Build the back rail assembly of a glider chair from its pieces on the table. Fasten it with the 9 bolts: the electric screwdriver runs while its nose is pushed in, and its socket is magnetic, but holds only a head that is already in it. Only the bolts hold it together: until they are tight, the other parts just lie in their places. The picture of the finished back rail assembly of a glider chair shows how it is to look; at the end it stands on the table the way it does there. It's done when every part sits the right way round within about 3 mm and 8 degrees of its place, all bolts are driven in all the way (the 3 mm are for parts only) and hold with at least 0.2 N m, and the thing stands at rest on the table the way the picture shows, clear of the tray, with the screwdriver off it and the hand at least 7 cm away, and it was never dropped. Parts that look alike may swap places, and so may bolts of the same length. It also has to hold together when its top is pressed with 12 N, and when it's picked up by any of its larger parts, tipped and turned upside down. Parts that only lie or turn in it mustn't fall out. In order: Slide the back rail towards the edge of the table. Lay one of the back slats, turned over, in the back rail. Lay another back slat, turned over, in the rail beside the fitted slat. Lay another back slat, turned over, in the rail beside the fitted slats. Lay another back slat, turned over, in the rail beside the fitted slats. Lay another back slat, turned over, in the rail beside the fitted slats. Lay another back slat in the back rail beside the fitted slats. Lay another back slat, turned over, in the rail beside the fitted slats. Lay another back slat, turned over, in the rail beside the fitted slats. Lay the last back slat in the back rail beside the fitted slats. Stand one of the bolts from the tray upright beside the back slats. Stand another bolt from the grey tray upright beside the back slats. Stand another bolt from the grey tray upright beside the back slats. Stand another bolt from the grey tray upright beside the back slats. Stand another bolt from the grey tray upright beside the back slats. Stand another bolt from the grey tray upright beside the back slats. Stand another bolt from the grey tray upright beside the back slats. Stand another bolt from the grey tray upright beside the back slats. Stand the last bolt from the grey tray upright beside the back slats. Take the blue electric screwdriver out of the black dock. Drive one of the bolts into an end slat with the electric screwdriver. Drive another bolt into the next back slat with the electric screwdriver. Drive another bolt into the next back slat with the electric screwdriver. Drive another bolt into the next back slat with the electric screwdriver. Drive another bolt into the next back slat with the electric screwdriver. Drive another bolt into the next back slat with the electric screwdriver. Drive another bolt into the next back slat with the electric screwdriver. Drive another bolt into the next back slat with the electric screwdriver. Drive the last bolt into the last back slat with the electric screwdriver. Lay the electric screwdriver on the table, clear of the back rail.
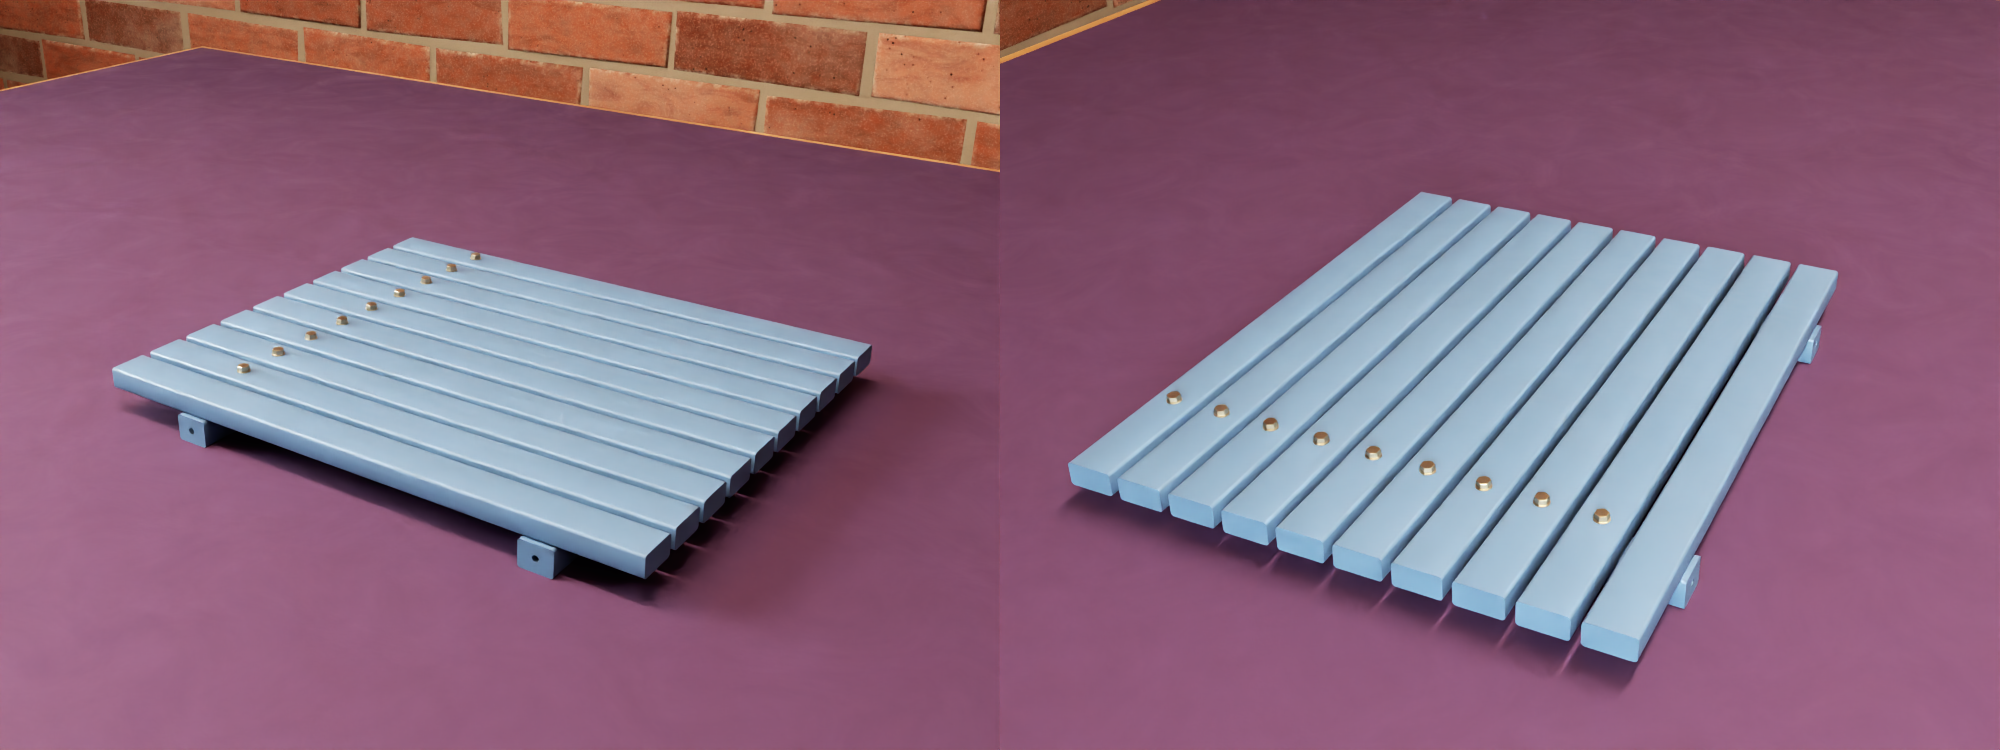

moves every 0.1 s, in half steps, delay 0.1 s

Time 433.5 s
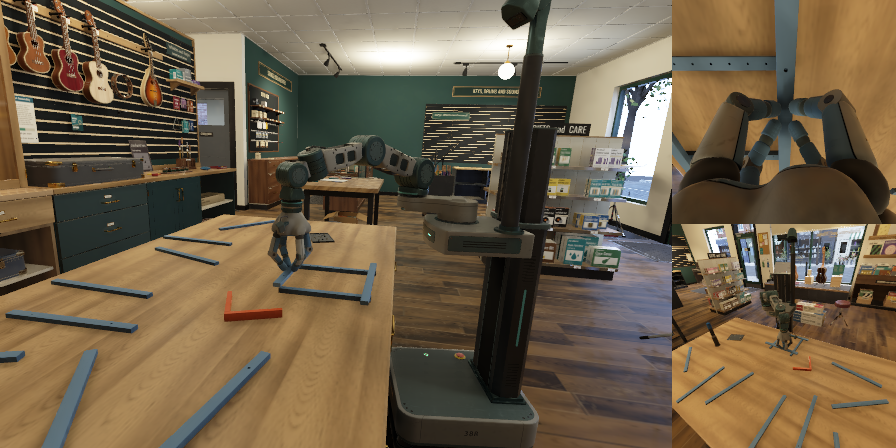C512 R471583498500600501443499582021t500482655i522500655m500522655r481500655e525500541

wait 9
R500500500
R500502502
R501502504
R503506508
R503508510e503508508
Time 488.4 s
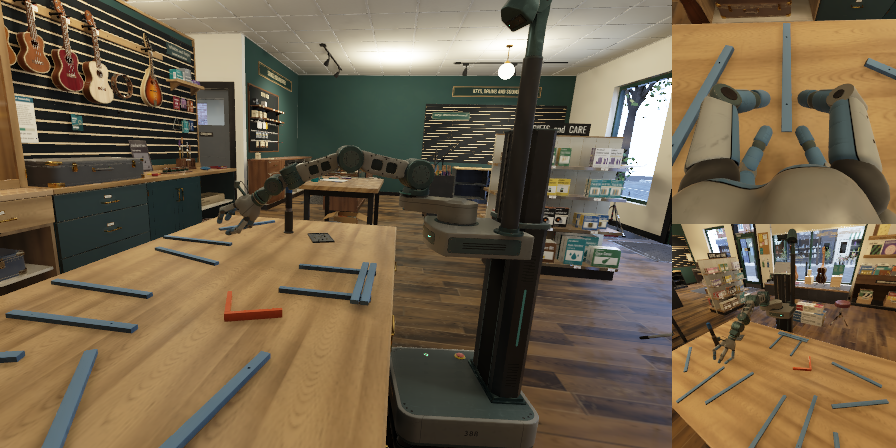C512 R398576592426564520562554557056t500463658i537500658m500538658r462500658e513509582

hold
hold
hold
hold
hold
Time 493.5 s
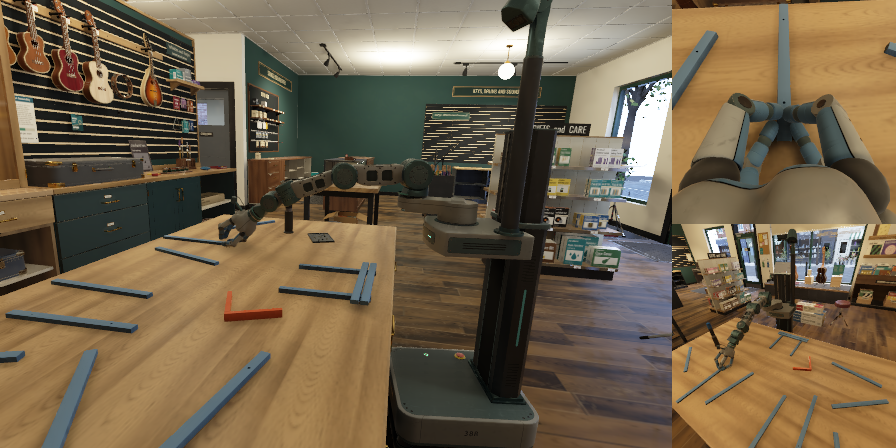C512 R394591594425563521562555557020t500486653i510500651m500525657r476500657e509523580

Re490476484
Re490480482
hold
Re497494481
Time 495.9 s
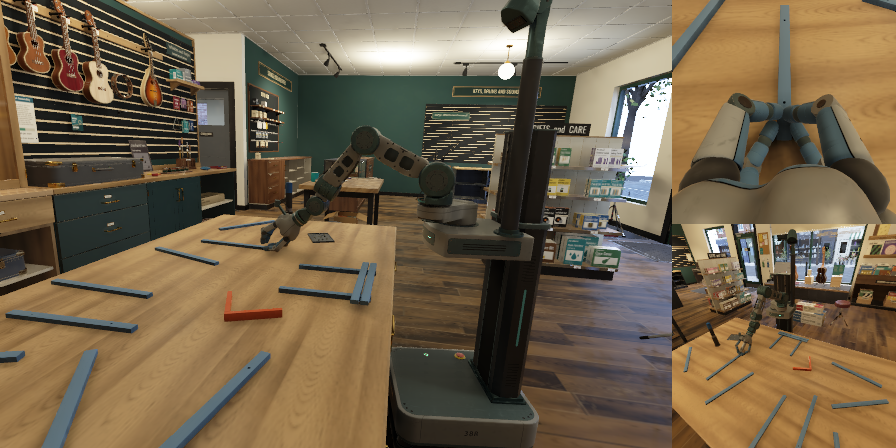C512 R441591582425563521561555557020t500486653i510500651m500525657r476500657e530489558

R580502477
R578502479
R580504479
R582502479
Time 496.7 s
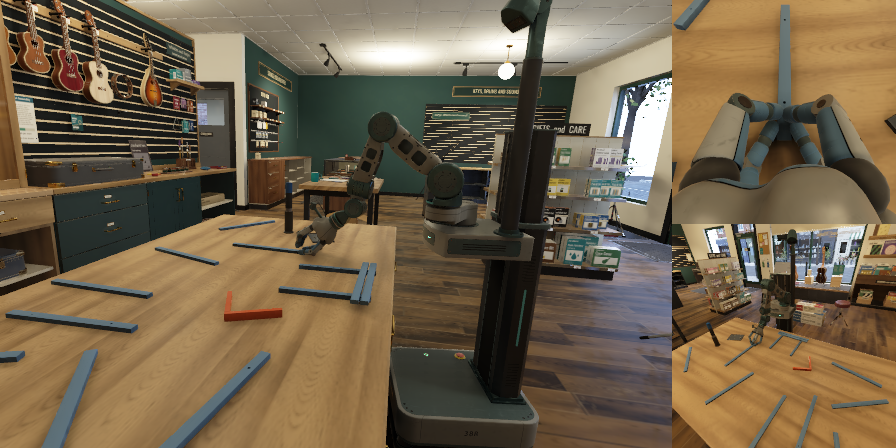C512 R475591573425563521561555557020t500486653i510500651m500525657r477500657e543480555

R530504490
hold
R506504497
hold
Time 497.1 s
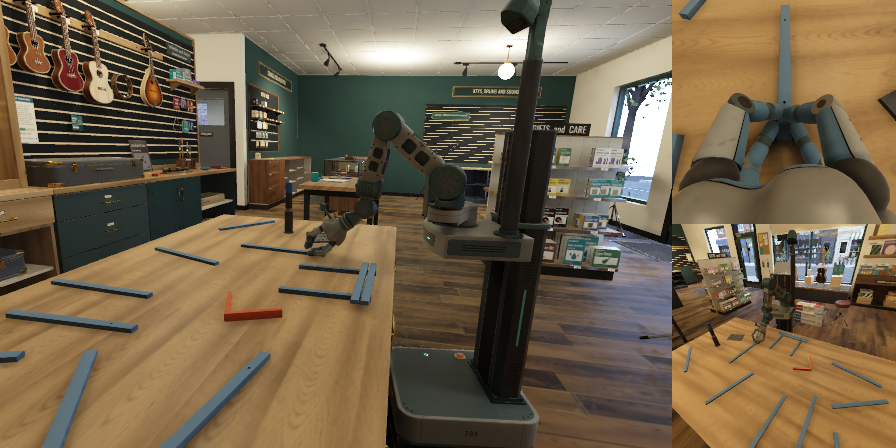C512 R480591571425563521561555557020t500486653i510500651m500525657r477500657e544480555

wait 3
R502502498t500498501i502500501m500488495r511500495
R504496499t500490503i512500504m500498498r501500498
R504492499t500480503i523500505m500509500r490500500
R500488500t500480503i524500505m500512501r487500501
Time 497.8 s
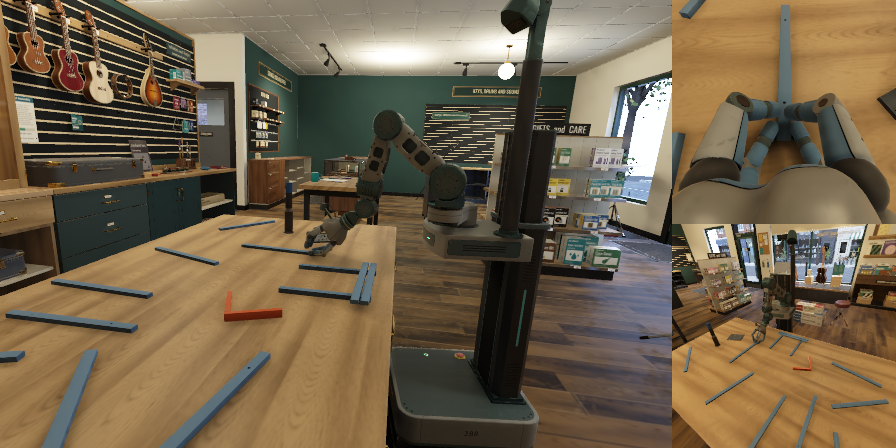C512 R481590571425563521562554557033t500476656i521500655m500527656r474500656e545479554

R498488500m500512501r487500501
R500490500m500507501r493500501
R500494498m500502500
hold
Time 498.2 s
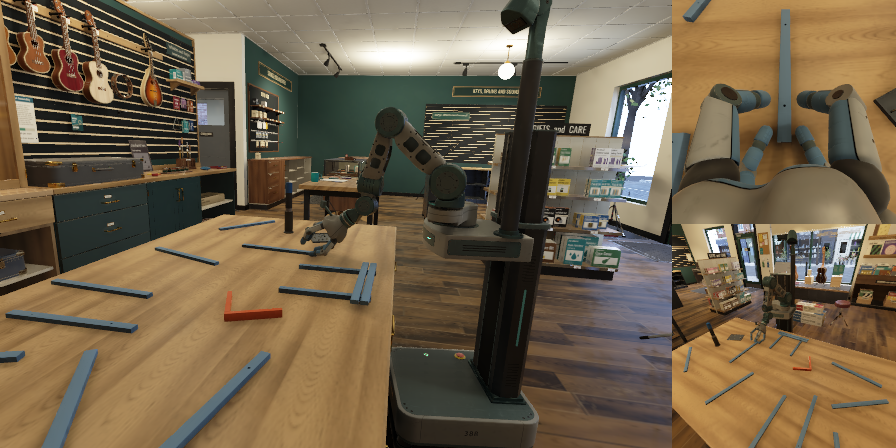C512 R481588571425563521562554557056t500463657i537500658m500538658r462500658e546477554

hold
hold
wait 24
R500496500
R500482500e500482502
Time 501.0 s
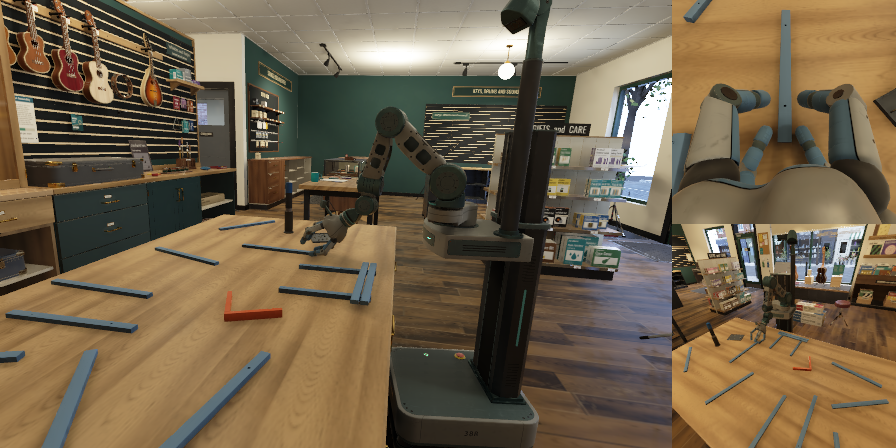C512 R481588571425563521562554557056t500463657i537500658m500537657r462500658e546477553

R500466500e498466502
R500458502e497460504
R500466502e498466502
R500478500
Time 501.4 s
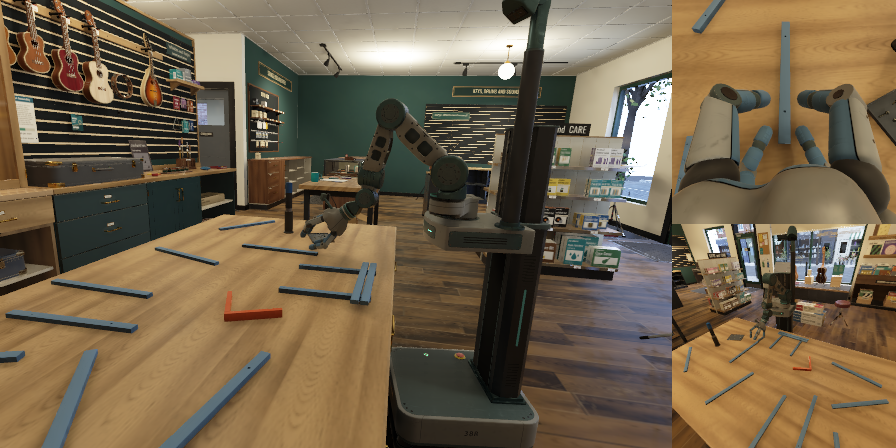C512 R481580571425563521562554557056t500463657i537500658m500537657r462500658e546469554

hold
hold
hold
hold
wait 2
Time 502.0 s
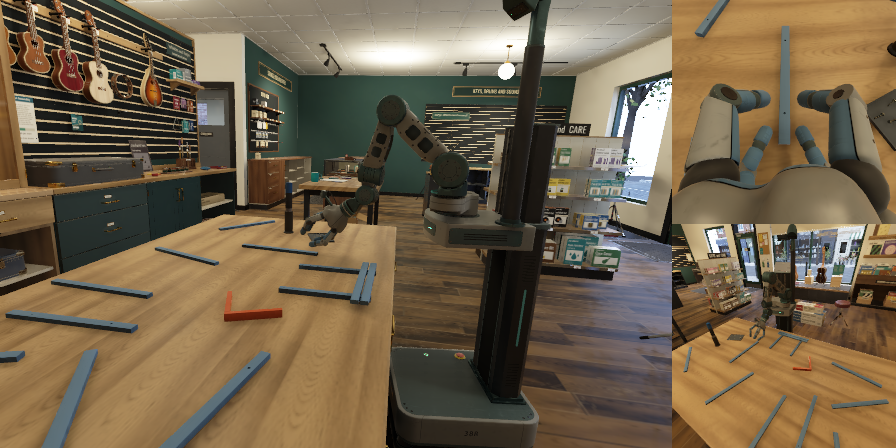C512 R481579571425563521562554557056t500463657i537500658m500537657r462500658e547468553

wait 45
R500498500
R500494500
R500486500
R500478500502498498500
R500472500507492495500
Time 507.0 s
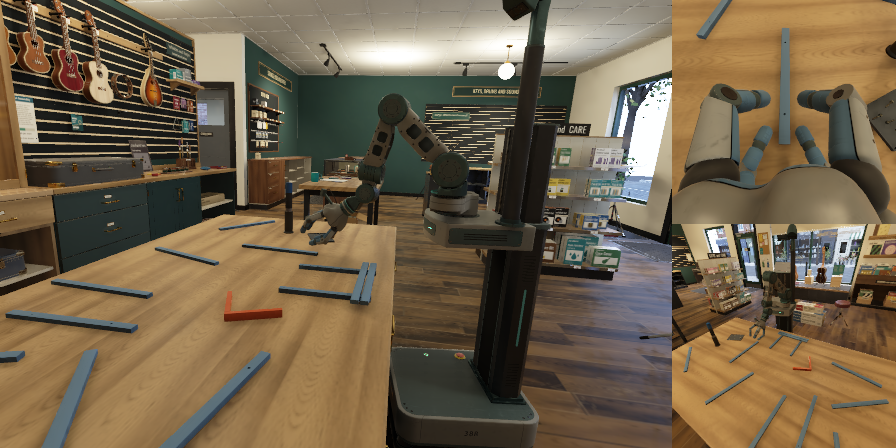C512 R481576571425563521562554558056t500463657i537500658m500537657r462500658e549466553

R498472502516484488500
R495476503525476483500
R495484503531468478500
R496490501534460472500
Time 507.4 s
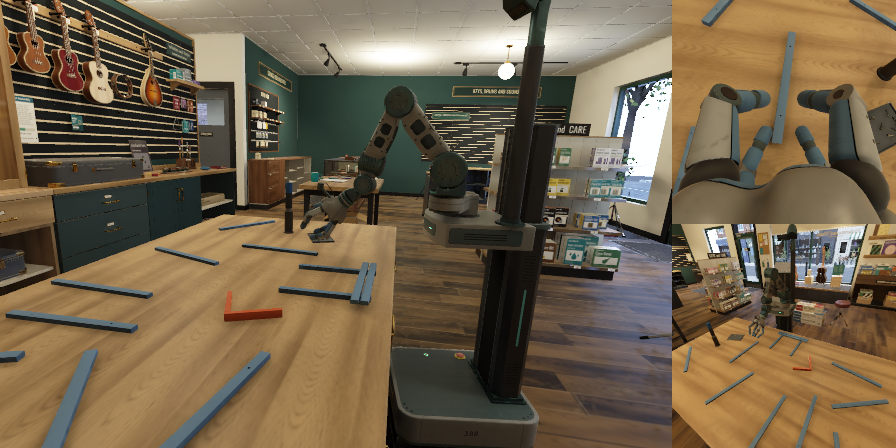C512 R480572571430569519555536575056t500463657i537500658m500537657r462500658e553461551

R496492501536458473500
R496494501534456472500
R496492501534454472500
R496492501532452472500
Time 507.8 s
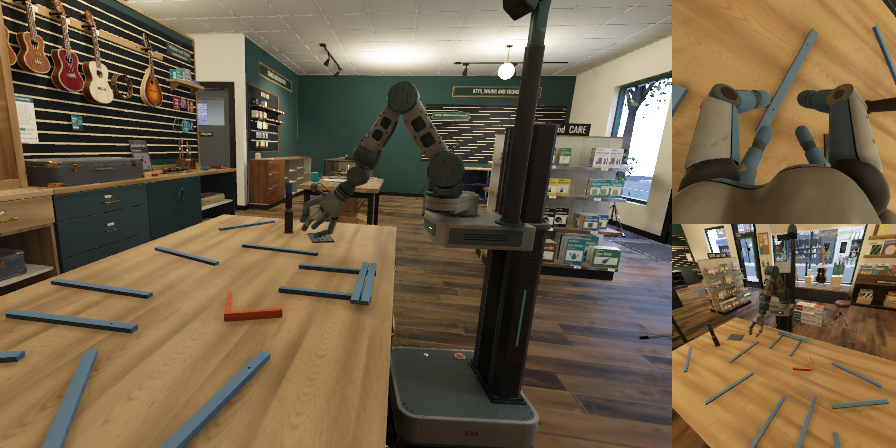C512 R480570572439578517531503595056t500463657i537500658m500537657r462500658e554458550

R494494503530452474500
R494496503528450474500
R494496501528450476500
R496496501526448475500
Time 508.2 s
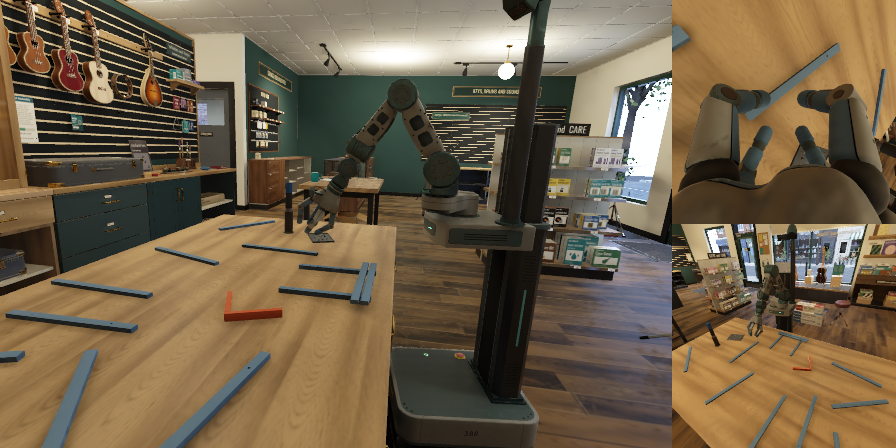C512 R479569572449585514493479598056t500463657i537500658m500537657r462500658e553456551

R496496501524448475500
R496498501522446475500
R494500501521446477500
R494500501519444478500
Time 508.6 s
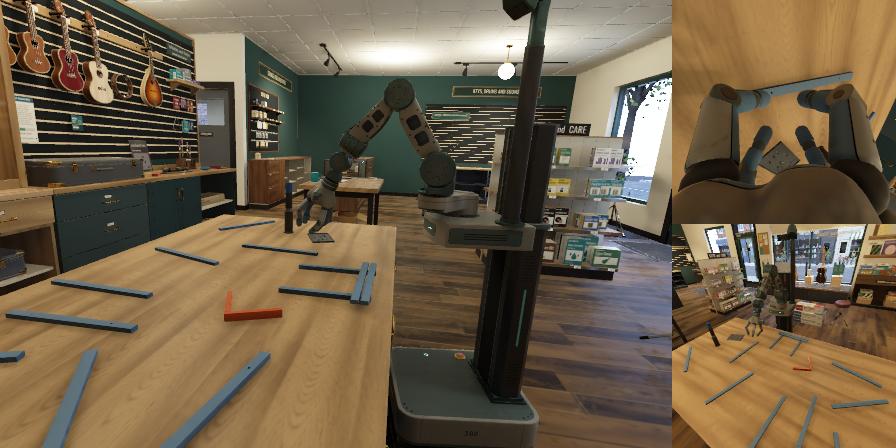C512 R478569572460591511452469582056t500463657i537500658m500537657r462500658e550456552

R494500501517444478500
R495500503515444478500
R495498503513442478500
R496498501513442478500
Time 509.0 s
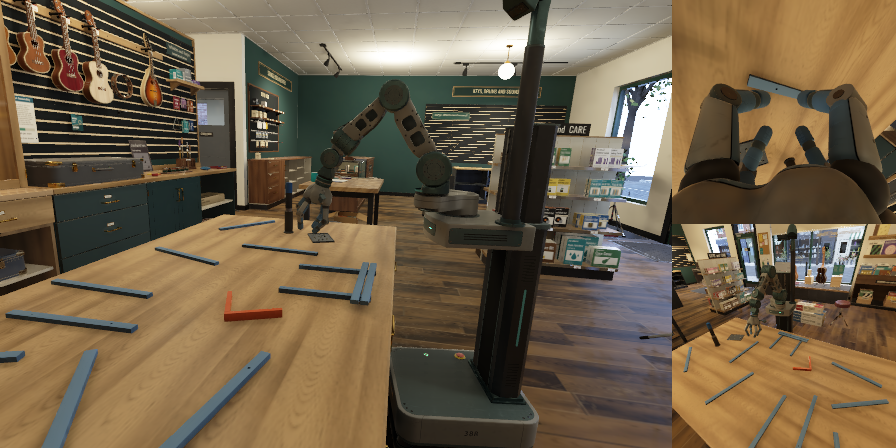C512 R477569573473596508415473545056t500463657i537500658m500537657r462500658e546457555

R496498501511442479500
R494500501509440479500
R494500503505440480500
R494500501505440480500
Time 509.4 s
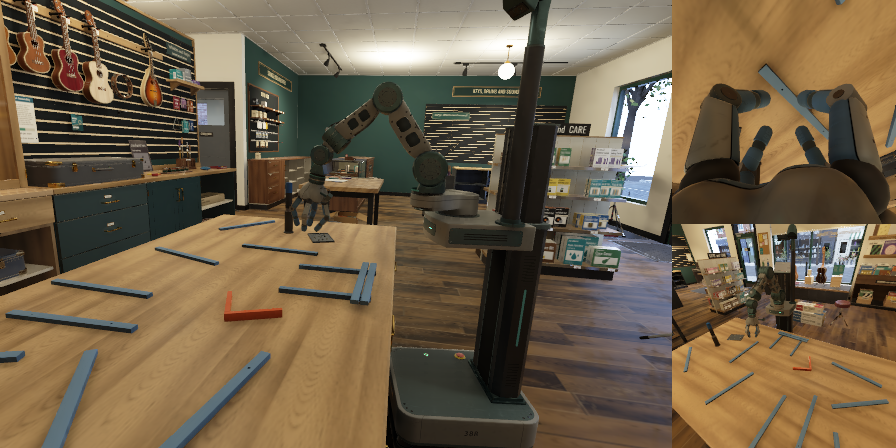C512 R477569573484599505402484507056t500463657i537500658m500537657r462500658e541459558

R496500501503440482500
R494500501501442482500
R494500501500448484500
R496500499500458488500
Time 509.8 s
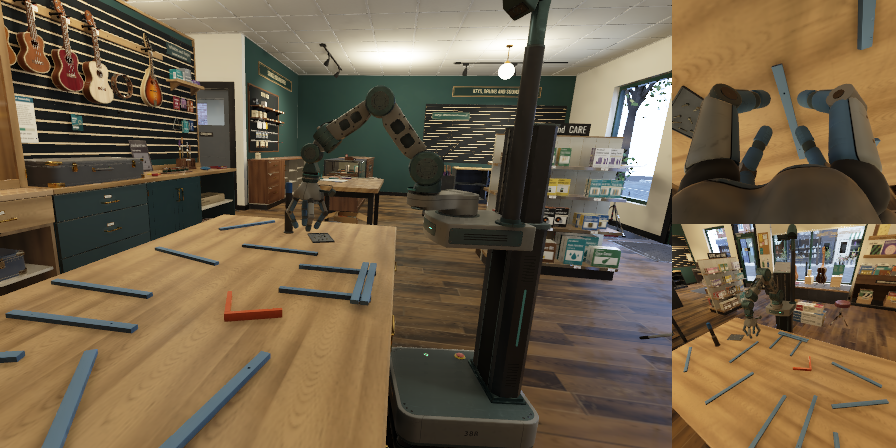C512 R476569573496600502406497465056t500463657i537500658m500537657r462500658e535461561

R498500500497472492500
R500500502499484496500
hold
R500500498500498500500
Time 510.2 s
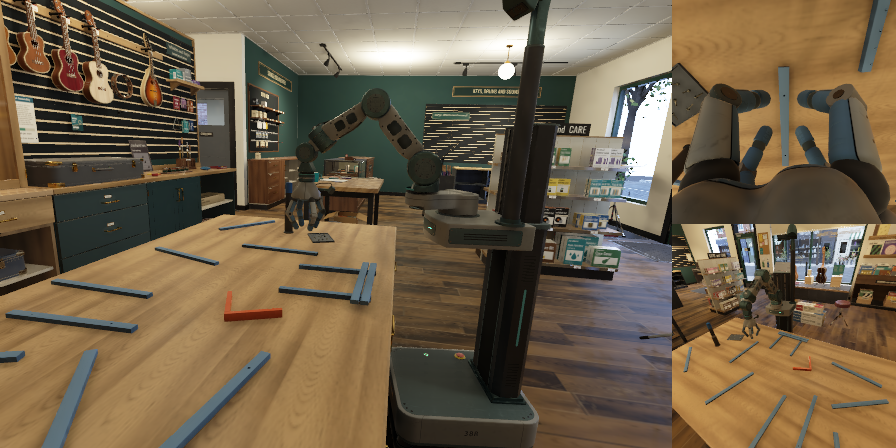C512 R475569573500600501412500452056t500463657i537500658m500537657r462500658e534462563

hold
hold
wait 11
R498502502
R494508503
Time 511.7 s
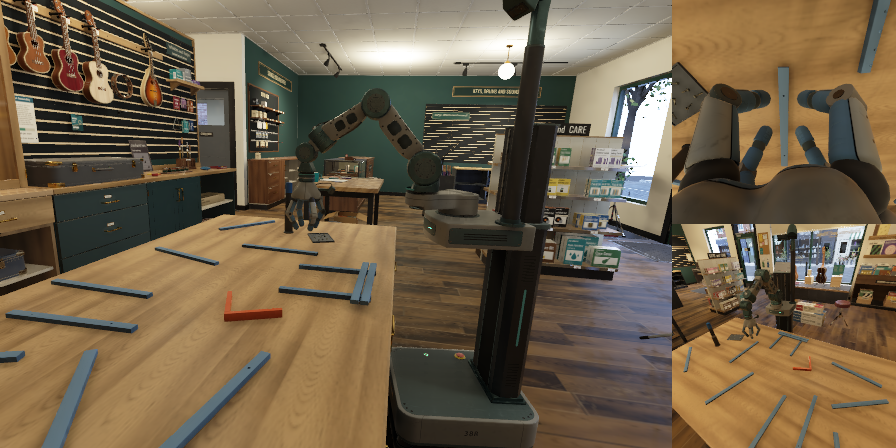C512 R475569573500600501412500452056t500463657i537500658m500537657r462500658e533462563

R487516504
R477524507
R468532510
R464538513
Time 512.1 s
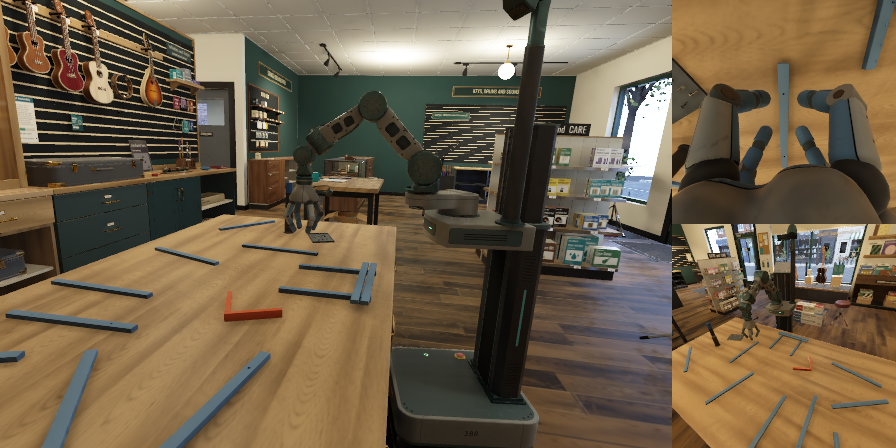C512 R472573574500600501412500452056t500463657i537500658m500537657r462500658e528467564

R462540513
R460540513
R460540511
R464538511
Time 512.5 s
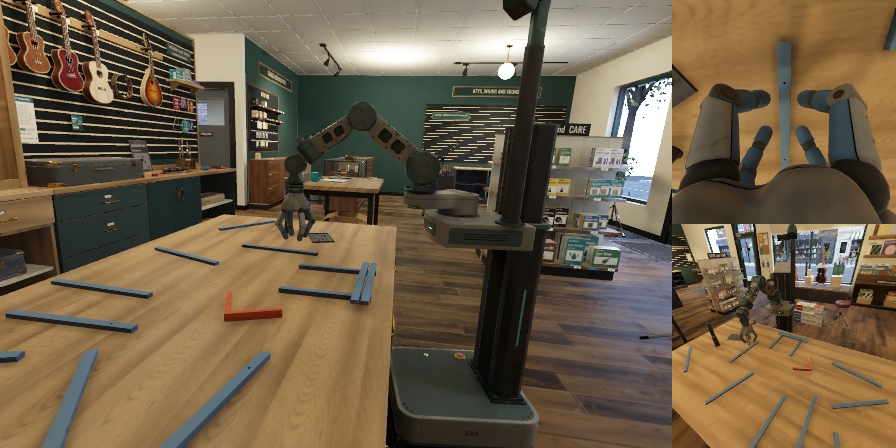C512 R463582577500600501412501452056t500463657i537500658m500537657r462500658e520476567

R473534508
R483528506
R490526503
R496522501
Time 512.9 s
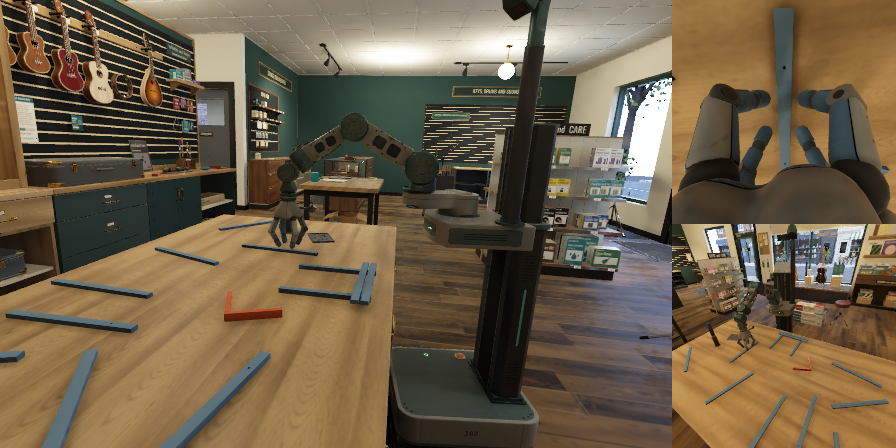C512 R458589578500600501412500452056t500463657i537500658m500537657r462500658e516483569

R500520502
R500512500
R500508500
hold
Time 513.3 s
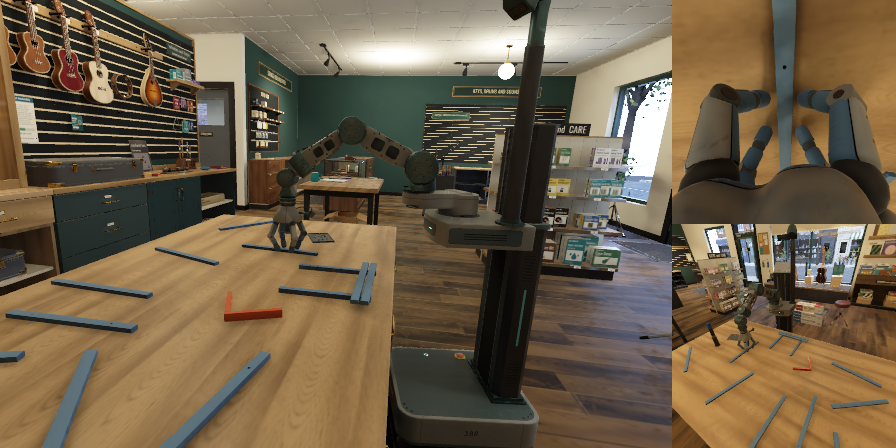C512 R458592578500600501412500452056t500463657i537500658m500537657r462500658e515484569

R502500500
hold
hold
hold
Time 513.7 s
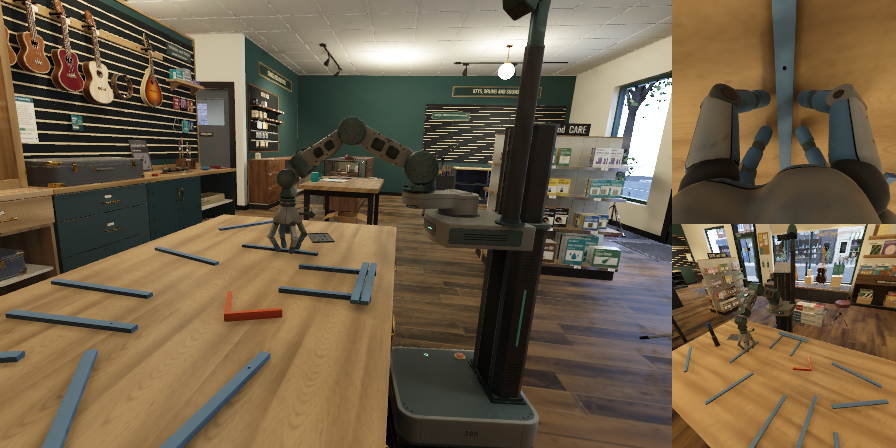C512 R458593578500600501412500452056t500463657i537500658m500537657r462500658e515484569

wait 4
Rt500505500i495500500m500495500r506500500
R498500498
R499500496t500505500i494500500m500495500r506500500
Rt500505500i495500500m500495500r506500500
Rt500505500i495500500m500495500r506500500
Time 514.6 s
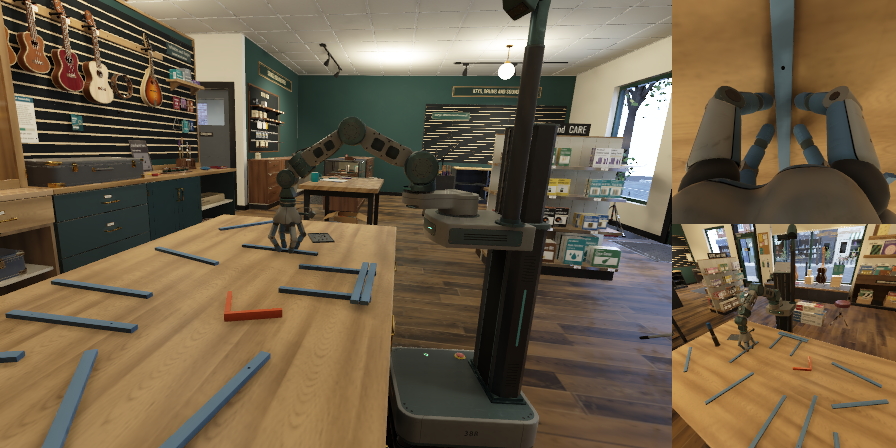C512 R458593578500600501412500452044t500469658i531500658m500532657r469500658e515484569

Rt500505500i495500500m500495500r506500500
Rt500505500i495500500m500495500r506500500
Rt500505500i495500500m500495500r506500500
Rt500501500i494500500m500495500r500500499
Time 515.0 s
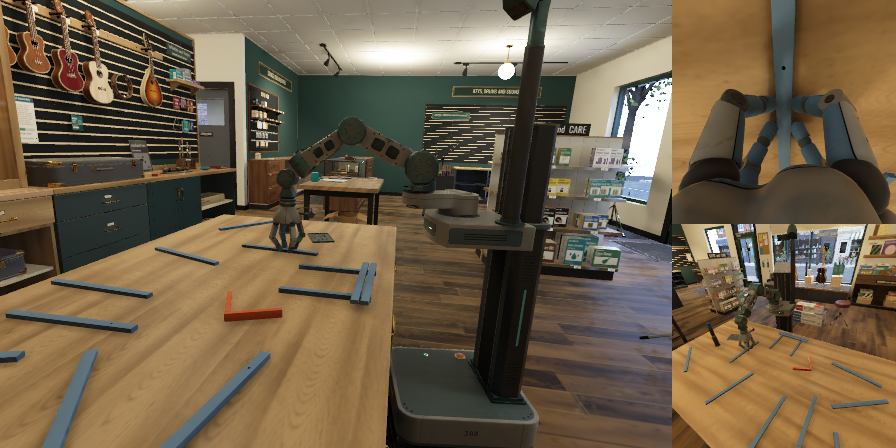C512 R458592578500600501412500452032t500475658i526500658m500526658r475500658e515484569

Rt500502499i498500499m500499499r503500498
R500500500t500506497i491500496m500493497r510500496
Ri492500496
hold
Rm500495498
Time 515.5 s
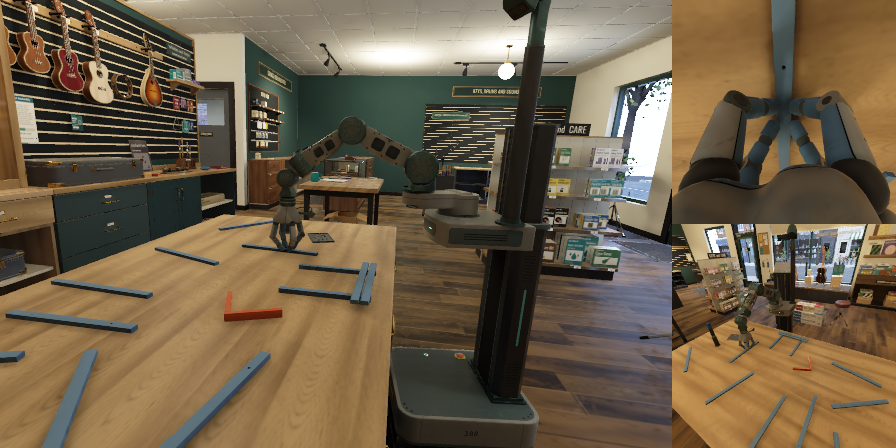C512 R458592578500600501412500452023t500480656i521500656m500521656r480500656e515484569

Rt500503499i494500497m500495498r507500497
Ri493500497m500494498r508500497
Rt500504499i492500497m500493497r509500496
Rt500505498i491500496m500492496r510500495
Ri490500495m500491495r511500494
Rt500506497i488500494m500489495r513500494
Rt500507497i487500494
R500504500500498500500t500508496i486500493m500487494r515500493
Rt500509496i485500492m500486493r516500492
Ri484500491m500485492r517500491
Rt500510495i483500491m500484491r518500490
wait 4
R500500498
R500496498
R500486498e507496495
R502476500
